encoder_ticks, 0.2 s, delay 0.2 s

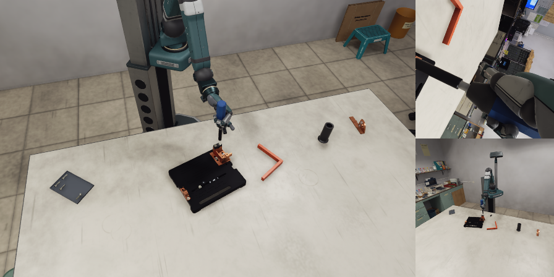R joints 51 27 127 -45 -75, 410 -480 213, -1 -91 -40, 100 -1 1, 0, tips 66 96 79, 21 33 81, 5 27 67. Torso joints 606. Base. Camera 589 -1201 1047, -18 62 -76, 96 29 0
2630,2360,3488,1533,1197,0,66,96,79,21,33,81,5,27,67,606,0,0,2048

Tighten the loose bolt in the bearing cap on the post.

2640,2370,3484,1531,1197,0,65,95,80,21,32,71,5,32,58,606,0,0,2048
